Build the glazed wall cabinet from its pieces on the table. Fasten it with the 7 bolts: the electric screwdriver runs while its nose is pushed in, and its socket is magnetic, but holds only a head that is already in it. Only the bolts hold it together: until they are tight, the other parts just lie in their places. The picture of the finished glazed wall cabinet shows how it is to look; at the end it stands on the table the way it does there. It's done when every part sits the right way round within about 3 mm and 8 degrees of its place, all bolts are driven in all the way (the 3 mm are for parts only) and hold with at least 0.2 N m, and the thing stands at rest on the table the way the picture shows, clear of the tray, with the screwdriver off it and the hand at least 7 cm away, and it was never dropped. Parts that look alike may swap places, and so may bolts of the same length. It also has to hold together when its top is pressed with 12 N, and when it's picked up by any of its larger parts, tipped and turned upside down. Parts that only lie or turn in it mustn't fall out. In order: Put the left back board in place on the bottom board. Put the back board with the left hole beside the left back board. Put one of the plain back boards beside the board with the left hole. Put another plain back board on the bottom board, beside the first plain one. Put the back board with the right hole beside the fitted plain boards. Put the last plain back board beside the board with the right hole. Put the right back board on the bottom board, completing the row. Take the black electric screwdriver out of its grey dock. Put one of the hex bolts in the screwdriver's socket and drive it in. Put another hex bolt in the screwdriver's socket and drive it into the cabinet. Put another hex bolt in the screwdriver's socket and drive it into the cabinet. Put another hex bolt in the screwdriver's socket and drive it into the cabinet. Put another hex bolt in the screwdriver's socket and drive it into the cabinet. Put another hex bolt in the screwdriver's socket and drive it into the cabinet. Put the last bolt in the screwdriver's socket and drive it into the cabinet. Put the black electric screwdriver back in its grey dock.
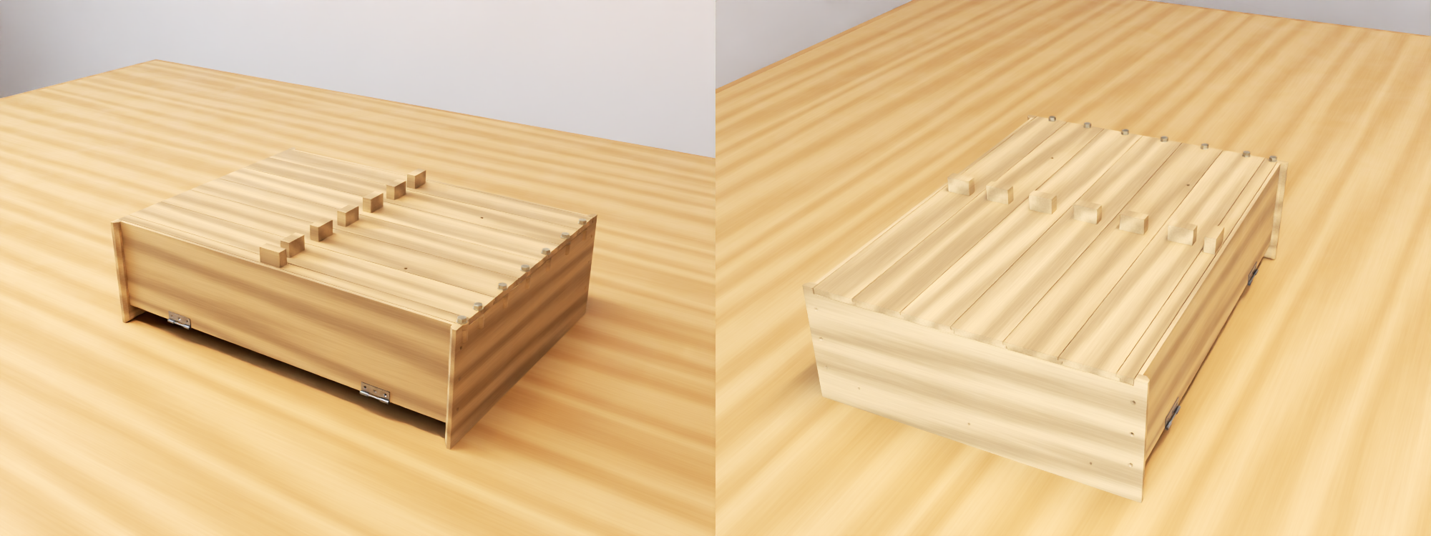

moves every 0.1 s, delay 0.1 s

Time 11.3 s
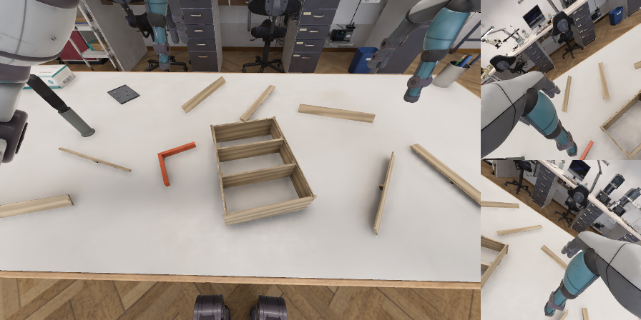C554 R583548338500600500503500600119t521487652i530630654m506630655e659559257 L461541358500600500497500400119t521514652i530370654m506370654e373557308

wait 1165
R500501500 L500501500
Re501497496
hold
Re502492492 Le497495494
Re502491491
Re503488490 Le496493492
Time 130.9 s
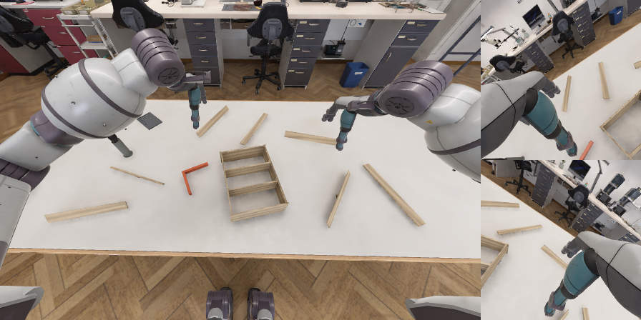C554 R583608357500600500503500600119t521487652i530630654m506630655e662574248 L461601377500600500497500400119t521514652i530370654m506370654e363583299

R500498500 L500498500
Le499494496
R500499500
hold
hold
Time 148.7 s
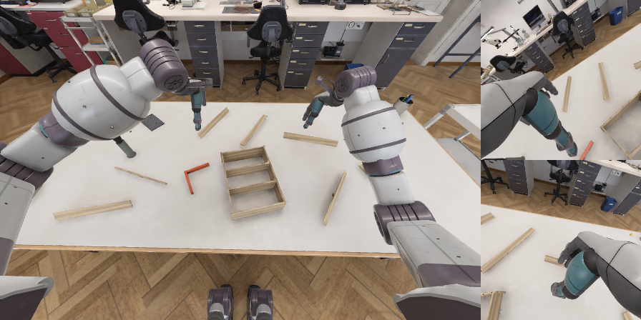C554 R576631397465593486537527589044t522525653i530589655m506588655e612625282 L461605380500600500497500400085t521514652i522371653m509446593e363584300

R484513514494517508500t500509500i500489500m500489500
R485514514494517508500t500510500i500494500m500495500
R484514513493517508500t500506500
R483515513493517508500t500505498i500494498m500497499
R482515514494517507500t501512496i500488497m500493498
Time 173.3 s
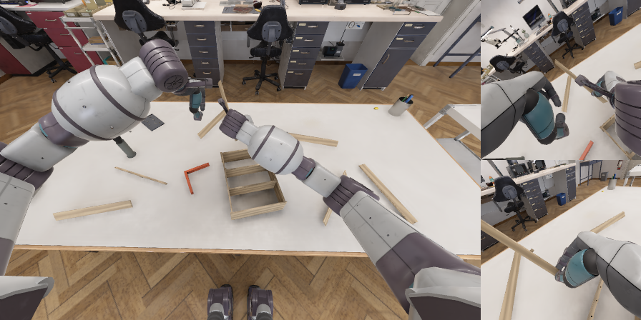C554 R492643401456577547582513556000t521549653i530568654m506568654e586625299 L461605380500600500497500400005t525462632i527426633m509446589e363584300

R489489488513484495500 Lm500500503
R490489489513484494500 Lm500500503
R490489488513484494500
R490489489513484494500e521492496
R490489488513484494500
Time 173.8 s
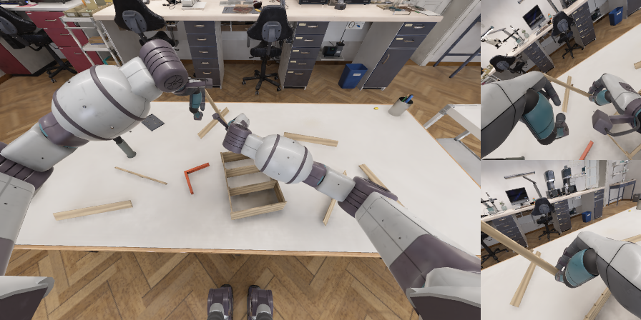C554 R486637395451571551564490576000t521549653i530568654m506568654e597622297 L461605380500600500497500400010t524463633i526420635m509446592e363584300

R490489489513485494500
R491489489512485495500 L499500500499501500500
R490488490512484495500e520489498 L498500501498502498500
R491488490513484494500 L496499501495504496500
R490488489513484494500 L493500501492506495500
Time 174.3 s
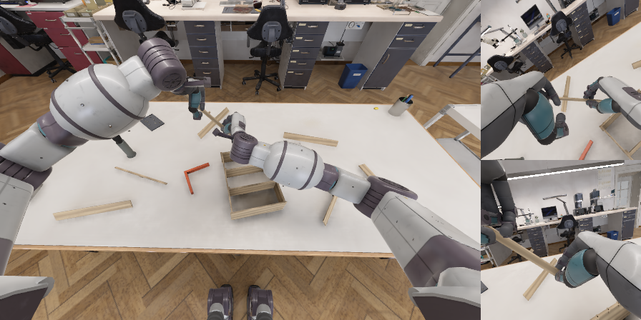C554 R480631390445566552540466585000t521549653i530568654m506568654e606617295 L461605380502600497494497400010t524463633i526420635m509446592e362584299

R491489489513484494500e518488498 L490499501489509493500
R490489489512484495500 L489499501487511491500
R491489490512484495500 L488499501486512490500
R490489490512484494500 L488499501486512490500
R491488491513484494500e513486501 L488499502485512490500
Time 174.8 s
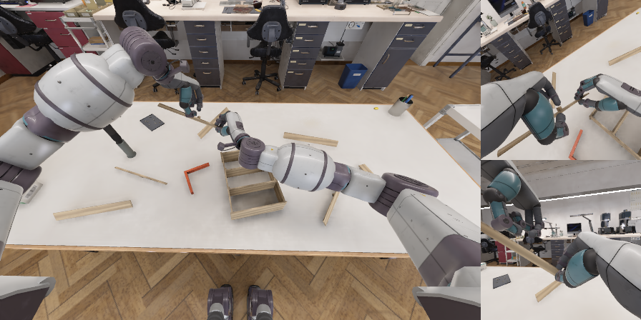C554 R475626384439562550512445582000t521549653i530568654m506568654e613612295 L456604379513596474474478406010t524463633i526420635m509446592e359582296

R490488490513484494500 L489500502485512490500
R491489491512485495500 L489500502485512490500
R492491492510487495500 L489501501485511490500
R493492494508489496500 L489501501486511490500
R496494496506492498500 L490501500486511491500
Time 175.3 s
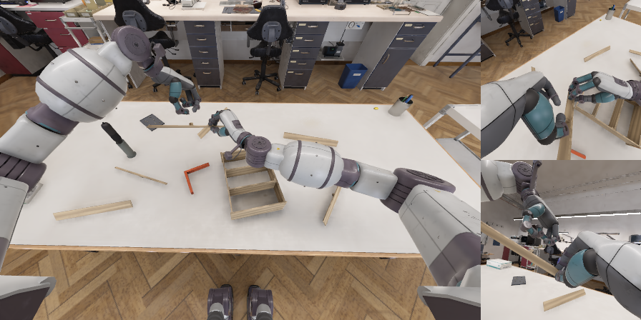C554 R470620379434559547487430570000t521549653i530568654m506568654e617606296 L451604378520583448451462421010t524463633i526420635m509446592e362584299

R498497498503495499500e503496501 L492504498487511492500
L494506496489509493500
L498508493492507495500
L499510491495504497500
L501509490
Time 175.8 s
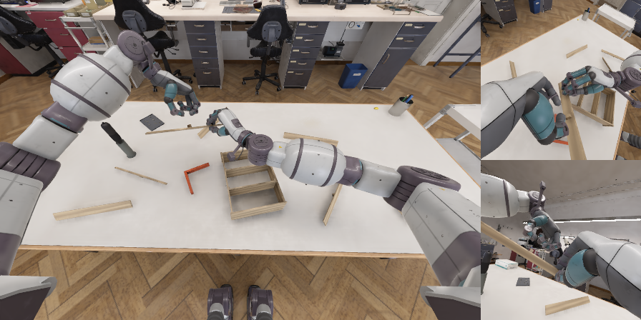C554 R470620379433558545483428567000t521549653i530568654m506568654e618605296 L448606375520571432437457436010t524463633i526420635m509446592e366587301

L501508492
L501505495
hold
hold
hold
hold
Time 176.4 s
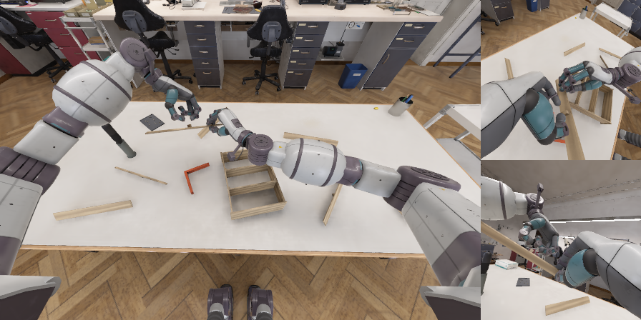C554 R470620379432558545483428567000t521549653i530568654m506568654e618605296 L449609373520570432437456436010t524463633i526420635m509446592e365588299

hold
hold
hold
hold
hold
hold
Rt502516494
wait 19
Rm500493497
hold
hold
hold
hold
L500501499
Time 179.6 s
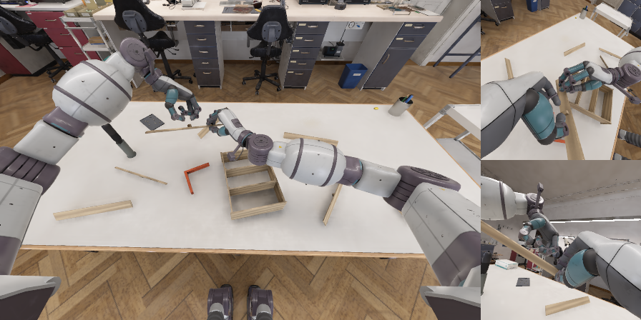C554 R470620379432558545483428567000t521549653i530568654m505568654e618605296 L449609373520570432437456436010t524463633i526420635m509446592e365588299

L501503497500500499500
L502504496
L502504495500500499500
L501504495500500499500
L501505496
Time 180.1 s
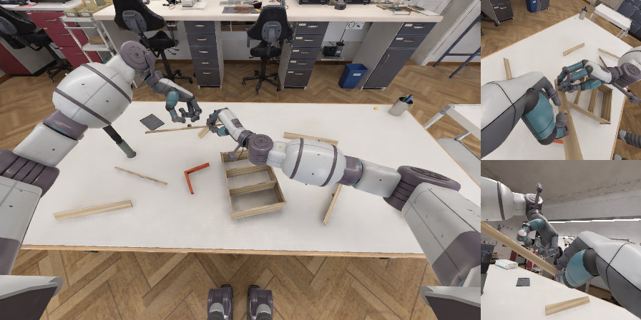C554 R470620379432558545483428567000t521549653i530568654m505568654e618605296 L449610371521570432436457436010t524463633i526420635m509446592e364589298

L501505496
L502504497
L501504496
L502504496
L502504496
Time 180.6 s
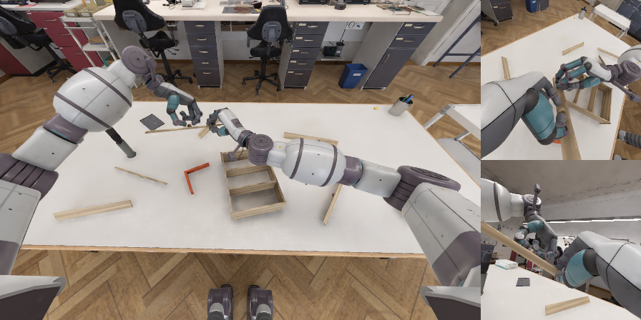C554 R470620379432558545483428567000t521549653i530568654m505568654e618605296 L450613369521570432436457436010t524463633i526420635m509446592e363590296

L502504496
L501503497
Ri500490496 L501502498
hold
Rt502517494
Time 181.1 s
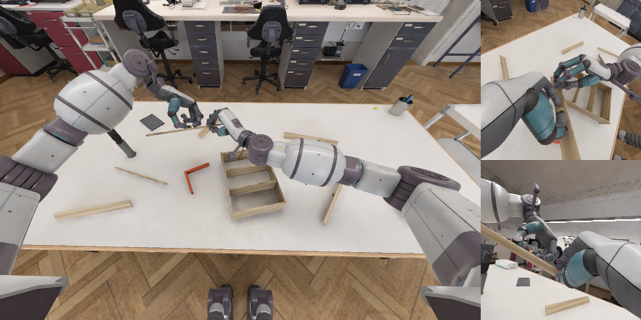C554 R470620379432558545483428567000t521548653i530567654m505568654e618605296 L451614368521570432436457436010t524463633i526420635m509446592e363591295

Lt500496500i500502500
Rm501492496 Lt500494500i501505500
hold
Li501505500
Li500505500
Lt500503500
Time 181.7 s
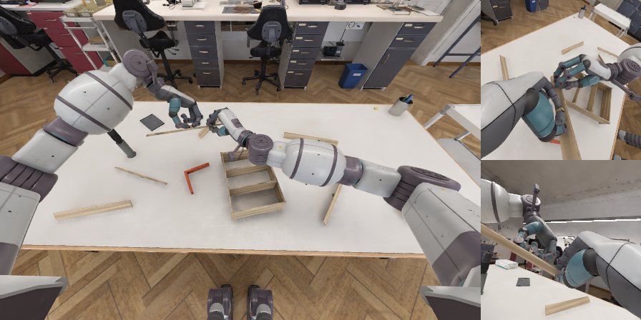C554 R470620379432558545483428567000t521548653i530567654m506568654e618605296 L451614368521570432436457436001t524458633i527427635m509446592e363591295

Li500505500
Li501505500
hold
Lt500498500i500499500
Lt500495499i500501499m500500499
Lt500493498i500503498m500500496
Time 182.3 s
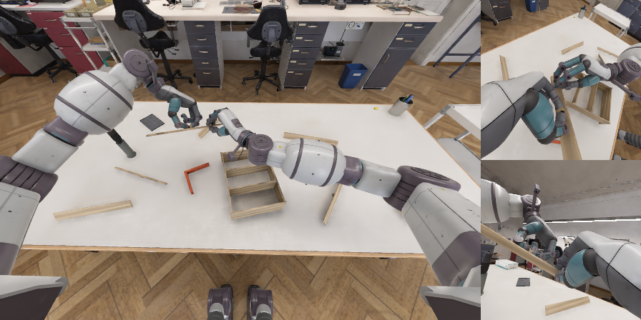C554 R470620379432558545483428567000t521548653i530567654m506568654e618605296 L451614368521570432436457436001t524460633i528432635m509446592e363591295

Lt501493498i501505498
Lm500500496
Li501505498m500500496
Lt500495498m500500496
Lm500500496
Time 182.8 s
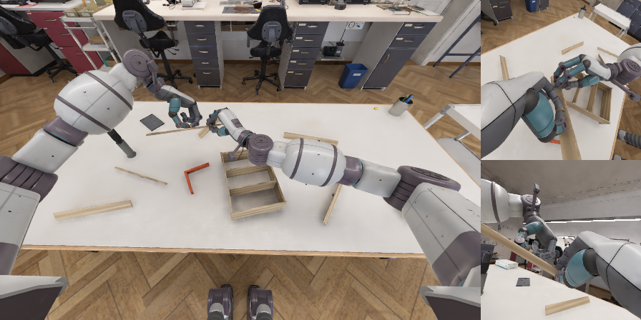C554 R470620379432558545483428567000t521548653i530567654m506568654e618605296 L451614368521570432436457436000t525457633i528433635m509446586e363591295

Lm500500496
Lm500500496
Lm500500497
Lm500499497
hold
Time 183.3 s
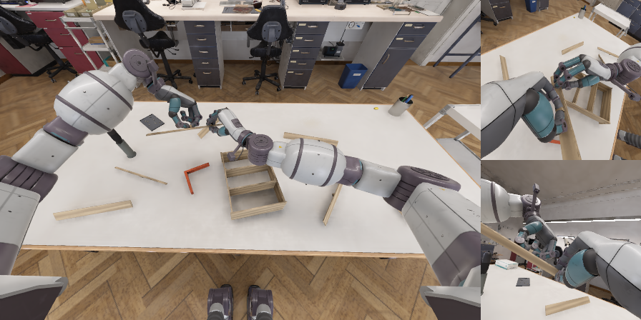C554 R470620379432558545483428567000t521548653i530567654m506568654e618605296 L451614368521570432436457436000t524457633i528433635m509446580e363591295

Lm500498499
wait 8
Rt503517494
hold
Lt501495498
Rt502513496i499493497m501494497
Rt500504499i500498499m500498499
Rt500499500i500501500m500501500
hold
Ri500501500m500501500
Rt500500499i500501500m500501500
Rt500498500i500503500m500503500
Rt500498500i500502500m500502500
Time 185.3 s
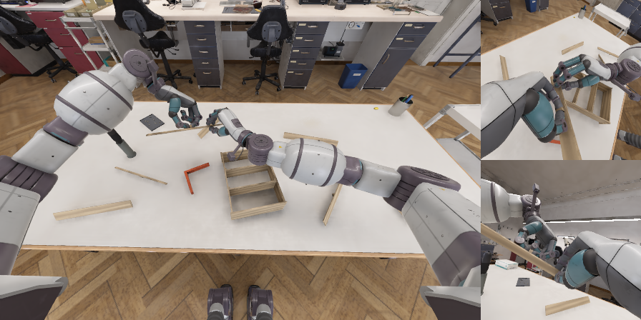C554 R470620379432558545483428567004t521546653i530570654m506570655e618605296 L451614368521570432436457436000t524457633i528433635m509444579e363591295

hold
R503497498t500495500i500504500m500504500
R506494495t500493500i500507500m500507500
R512490492
R516487490e517489494
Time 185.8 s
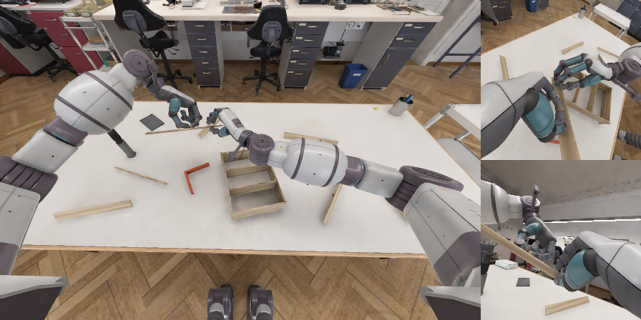C554 R471618378432558545483428567017t521539653i530576654m506576654e621604294 L451614368521570432436457436000t524456633i528433635m509444579e363591295

R518485489
R517485489
R514488491
R510492494e511491495
R505497497
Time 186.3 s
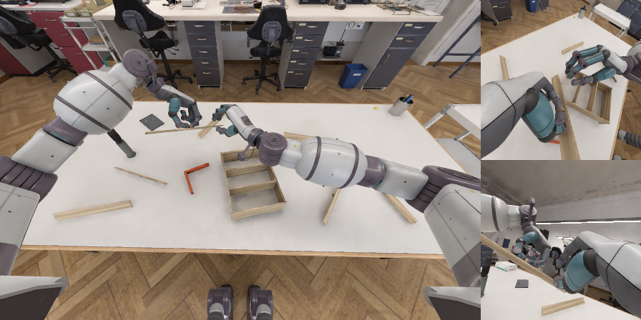C554 R479611372433558546483428567021t521537653i530578654m506578655e629598291 L451614368521570432436457436000t524456633i528433635m509444579e363591295

hold
hold
hold
hold
hold
hold
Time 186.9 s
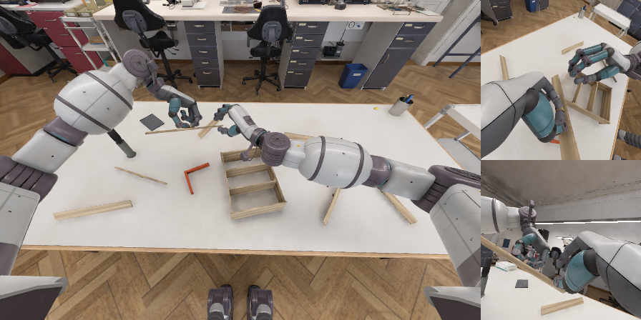C554 R480611372432558545483428567021t521537653i530578654m506578655e629598291 L451614368521570432436457436000t524456633i528433635m509444579e363591295

hold
hold
hold
hold
hold
hold
hold
hold
hold
hold
hold
hold
hold
hold
hold
hold
Li501506497
hold
hold
hold
hold
Li501505497
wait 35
Li501506497
R501500500 L500500500500499500500
R507501502499502499500 L502499498501498501500
R515502504498504498500 L505498495503496502500
